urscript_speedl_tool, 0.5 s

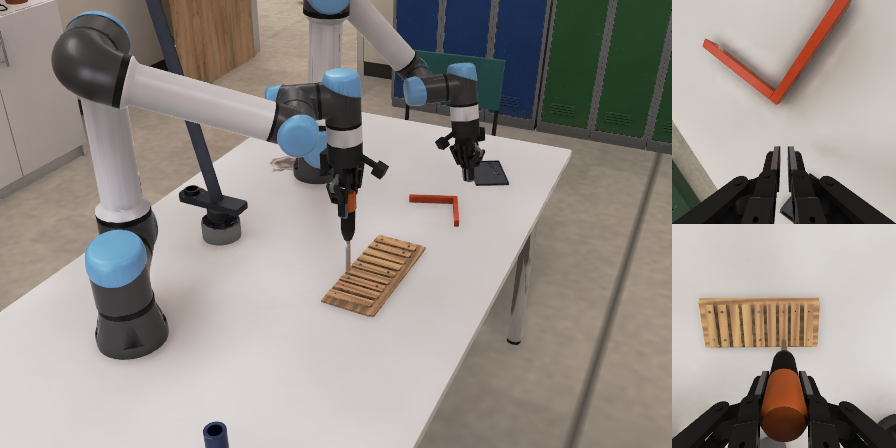R 11 797 1397, 3 100 -1, -47 0 -88, 32. L 352 944 1821, 10 97 -24, -49 25 84, 8. Camera 1013, -1 52 85, 100 2 0

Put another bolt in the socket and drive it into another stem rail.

speedl(in_tool([0.000, 0.000, 0.000, 0.00, 0.00, 0.00]), a=5) # right
rq_move(211) # right
speedl(in_tool([-0.201, 0.087, -0.029, -0.30, -0.02, 0.48]), a=5) # left
rq_move(228) # left
